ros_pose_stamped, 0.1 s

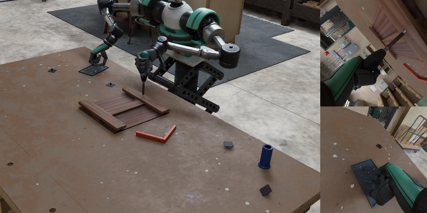R 488 -186 775, 11 20 -97, 79 -61 -4, 0, tips 17 36 107, 18 58 107, 6 44 74, -10 40 66, -21 39 60. L 570 319 945, 55 83 -12, -79 56 25, 0, tips 37 -65 102, 20 -34 73, 6 -33 72, -9 -28 70, -21 -28 68. Base. Camera 1719 1680 1714, -60 -65 -47, -75 65 5
right_pose: {position: {x: 0.4883, y: -0.1858, z: 0.7746}, orientation: {x: -0.891, y: -0.438, z: -0.094, w: 0.068}}
right_gripper: {position: 0.0000}
right_thumb: {thumb_x: 0.0172, thumb_y: 0.0360, thumb_z: 0.1069}
right_index: {index_x: 0.0184, index_y: 0.0580, index_z: 0.1074}
right_middle: {middle_x: 0.0061, middle_y: 0.0437, middle_z: 0.0739}
right_ring: {ring_x: -0.0096, ring_y: 0.0402, ring_z: 0.0659}
right_little: {little_x: -0.0214, little_y: 0.0387, little_z: 0.0598}
left_pose: {position: {x: 0.5700, y: 0.3194, z: 0.9450}, orientation: {x: -0.266, y: 0.700, z: 0.386, w: 0.539}}
left_gripper: {position: 0.0000}
left_thumb: {thumb_x: 0.0369, thumb_y: -0.0652, thumb_z: 0.1020}
left_index: {index_x: 0.0195, index_y: -0.0345, index_z: 0.0727}
left_middle: {middle_x: 0.0055, middle_y: -0.0334, middle_z: 0.0722}
left_ring: {ring_x: -0.0087, ring_y: -0.0284, ring_z: 0.0695}
left_little: {little_x: -0.0205, little_y: -0.0275, little_z: 0.0683}
base: {forward: 0.0000, left: 0.0000, turn_left: 0.000}

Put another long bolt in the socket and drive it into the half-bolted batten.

right_pose: {position: {x: 0.4881, y: -0.1859, z: 0.7747}, orientation: {x: -0.891, y: -0.438, z: -0.095, w: 0.068}}
right_index: {index_x: 0.0185, index_y: 0.0575, index_z: 0.1071}
right_middle: {middle_x: 0.0060, middle_y: 0.0439, middle_z: 0.0742}
right_ring: {ring_x: -0.0096, ring_y: 0.0398, ring_z: 0.0652}
right_little: {little_x: -0.0214, little_y: 0.0387, little_z: 0.0599}
left_pose: {position: {x: 0.5702, y: 0.3187, z: 0.9414}, orientation: {x: -0.266, y: 0.702, z: 0.384, w: 0.537}}
left_thumb: {thumb_x: 0.0338, thumb_y: -0.0741, thumb_z: 0.0966}
left_index: {index_x: 0.0213, index_y: -0.0425, index_z: 0.0528}
left_middle: {middle_x: 0.0046, middle_y: -0.0424, middle_z: 0.0542}
left_ring: {ring_x: -0.0106, ring_y: -0.0414, ring_z: 0.0476}
left_little: {little_x: -0.0223, little_y: -0.0386, little_z: 0.0464}
